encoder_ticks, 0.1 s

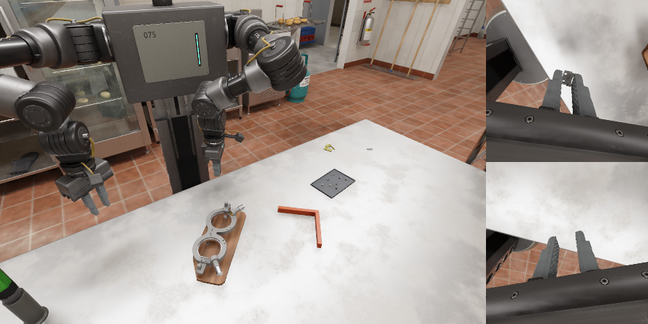R joints 101 45 -116 123 -70 -4 -54, 429 -299 153, 0 0 -100, 65 -76 0, 25. L joints 89 -3 -122 126 -63 -19 97, 305 60 70, 0 0 -100, 88 -47 0, 15. Torso joints 756. Base. Camera 1018 -119 642, -75 29 -59, 38 93 -2
3192,2558,725,3450,1253,2003,1429,25,3065,2014,656,3483,1329,1830,3151,15,756,0,0,2048

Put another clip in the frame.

3192,2557,725,3449,1253,2003,1429,25,3122,2036,695,3465,1330,1906,3029,12,756,0,0,2048
